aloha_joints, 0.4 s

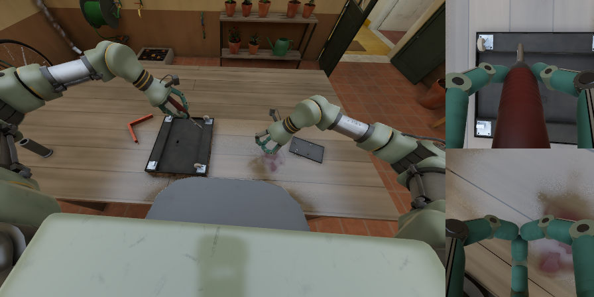R joints 61 48 -74 111 -121 81 -48, 455 -136 829, 3 44 -90, -12 -89 -44, 4, tips 0 -10 133, 8 5 133, -9 5 132. L joints 89 55 -91 103 -92 73 -127, 508 190 950, 8 -53 -85, -87 -45 19, 25, tips 0 22 145, 15 -12 145, -18 -8 145. Torso joints 343. Base. Camera 95 5 1363, 53 4 -85, 7 -100 0
[1.545, 0.961, -1.580, 1.794, -1.612, 1.270, -2.223, 0.18, 0.000, 0.022, 0.145, 0.015, -0.012, 0.145, -0.018, -0.008, 0.145, 1.072, 0.829, -1.286, 1.930, -2.112, 1.406, -0.833, 0.02, 0.000, -0.010, 0.133, 0.008, 0.005, 0.133, -0.009, 0.005, 0.132, 0.343, 0.000, 0.000, 0.000]

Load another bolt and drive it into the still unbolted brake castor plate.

[1.695, 0.919, -1.712, 1.612, -1.778, 1.463, -2.103, 0.07, 0.001, 0.000, 0.134, -0.009, 0.009, 0.125, 0.007, 0.004, 0.128, 1.010, 0.865, -1.202, 1.895, -2.207, 1.486, -0.231, 0.05, 0.000, -0.012, 0.133, 0.010, 0.006, 0.133, -0.010, 0.006, 0.132, 0.345, 0.000, 0.000, 0.000]
